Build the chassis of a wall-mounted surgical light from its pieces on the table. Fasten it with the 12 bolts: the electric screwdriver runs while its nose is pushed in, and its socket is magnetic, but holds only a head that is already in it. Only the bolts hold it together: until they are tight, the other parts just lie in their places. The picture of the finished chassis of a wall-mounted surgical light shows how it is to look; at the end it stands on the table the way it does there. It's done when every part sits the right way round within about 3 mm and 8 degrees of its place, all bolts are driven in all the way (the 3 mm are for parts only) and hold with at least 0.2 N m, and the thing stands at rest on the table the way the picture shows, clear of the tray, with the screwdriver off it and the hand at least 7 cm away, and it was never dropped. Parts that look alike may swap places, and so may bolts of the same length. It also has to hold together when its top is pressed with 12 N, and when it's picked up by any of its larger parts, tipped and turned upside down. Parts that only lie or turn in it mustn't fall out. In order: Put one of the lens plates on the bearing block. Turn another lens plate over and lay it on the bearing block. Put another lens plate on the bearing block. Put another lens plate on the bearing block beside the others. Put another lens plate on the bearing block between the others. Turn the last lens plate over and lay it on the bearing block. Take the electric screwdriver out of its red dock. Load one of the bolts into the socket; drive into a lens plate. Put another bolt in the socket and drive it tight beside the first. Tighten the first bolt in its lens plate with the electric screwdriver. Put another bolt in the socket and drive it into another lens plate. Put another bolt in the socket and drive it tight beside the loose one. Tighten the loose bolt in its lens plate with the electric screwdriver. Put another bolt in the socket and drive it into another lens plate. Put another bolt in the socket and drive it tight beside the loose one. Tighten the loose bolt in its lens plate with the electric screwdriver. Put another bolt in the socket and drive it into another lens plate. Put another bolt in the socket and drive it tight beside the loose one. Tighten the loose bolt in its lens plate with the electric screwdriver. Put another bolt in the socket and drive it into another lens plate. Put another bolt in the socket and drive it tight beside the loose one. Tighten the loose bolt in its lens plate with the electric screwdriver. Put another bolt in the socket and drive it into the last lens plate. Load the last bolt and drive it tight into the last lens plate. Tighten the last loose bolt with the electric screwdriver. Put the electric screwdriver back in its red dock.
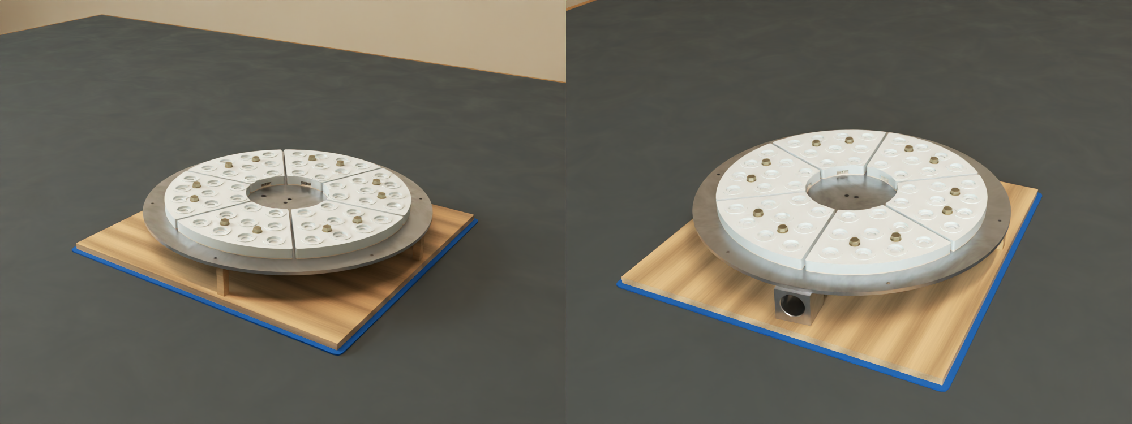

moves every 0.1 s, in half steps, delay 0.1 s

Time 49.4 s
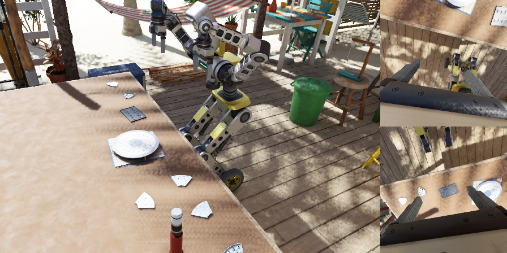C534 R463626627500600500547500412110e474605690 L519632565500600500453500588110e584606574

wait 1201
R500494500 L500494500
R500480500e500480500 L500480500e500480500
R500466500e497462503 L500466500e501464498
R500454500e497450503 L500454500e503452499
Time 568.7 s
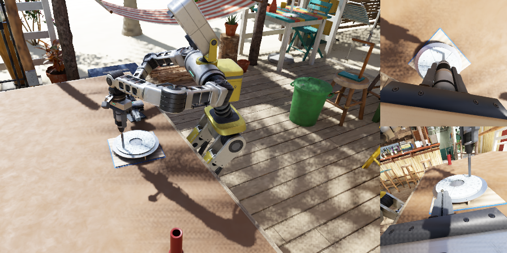C534 R442696562542512410409500458001e447660672 L432674516500600500419500559033e490618473

L500500500500524500500
L502500501500534500500
L500500500500538500500e500498500
L500500500500540500500
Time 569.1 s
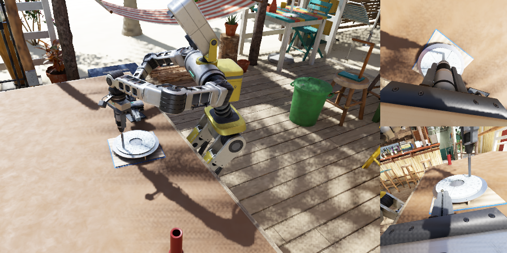C534 R442696562542512410409500458001e447660672 L432674516500600500435500576033e490618473

L500500500500540500500
L500500500501540498500
L500500500501542498500
L500500500500542500500
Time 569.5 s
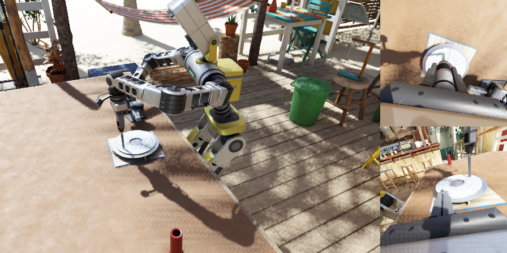C534 R442696562542512410409500458001e447660672 L432674516500600500462500592033e490619473

L500500500500536500500
L500500500500526500500
L500500500500516500500
hold
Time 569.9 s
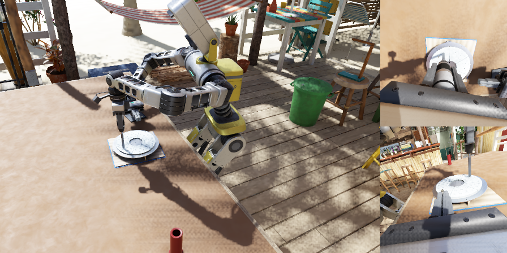C534 R442696562542512410409500458001e447660672 L432674516500600500482500598033e490620473

L500500500500502500500
hold
hold
hold
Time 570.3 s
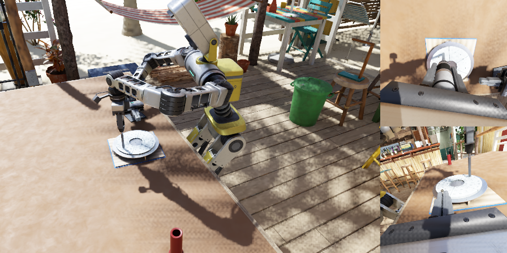C534 R442696562542512410409500458001e447660672 L432674516500600500483500599033e490620473

hold
hold
hold
hold
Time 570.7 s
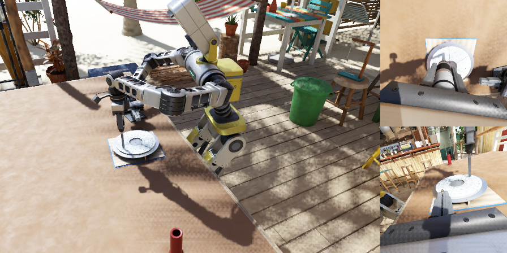C534 R442696562542512410409500458001e447660672 L432674516500600500483500599033e490620473

hold
hold
hold
hold
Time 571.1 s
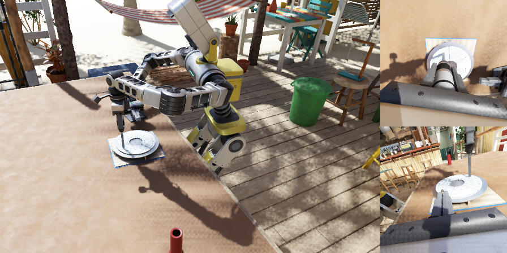C534 R442696562542512410409500458001e447660672 L432674516500600500483500599033e490620473

hold
hold
hold
hold
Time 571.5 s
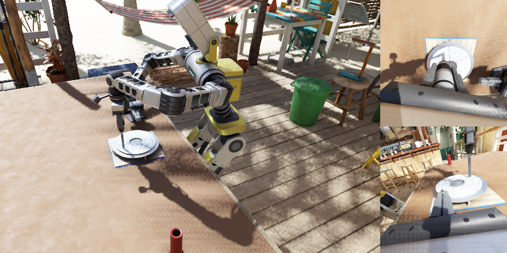C534 R442696562542512410409500458001e447660672 L432674516500600500483500599033e490620473

hold
hold
hold
hold
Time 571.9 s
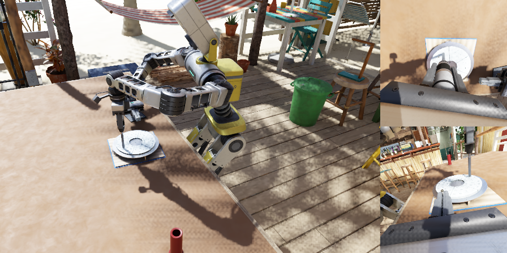C534 R442696562542512410409500458001e447660672 L432674516500600500483500599033e490620473

hold
hold
hold
hold
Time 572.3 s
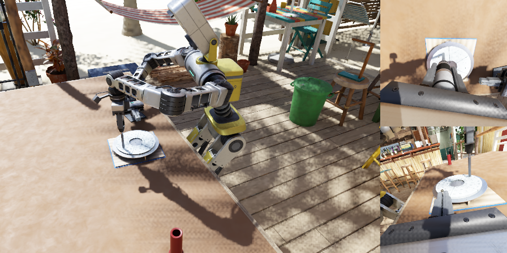C534 R442696562542512410409500458001e447660672 L432674516500600500483500599033e490620473

hold
hold
hold
hold
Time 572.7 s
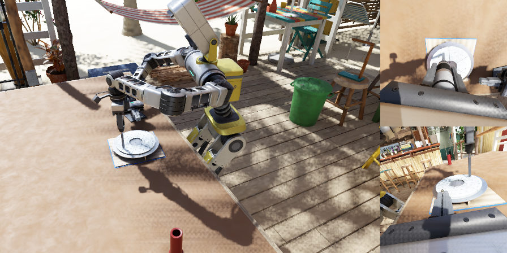C534 R442696562542512410409500458001e447660672 L432674516500600500483500599033e490620473

hold
hold
hold
hold
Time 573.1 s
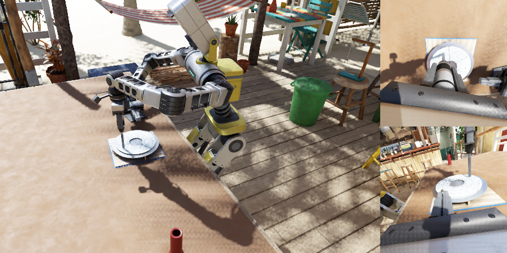C534 R442696562542512410409500458001e447660672 L432674516500600500483500599033e490620473

hold
hold
hold
hold
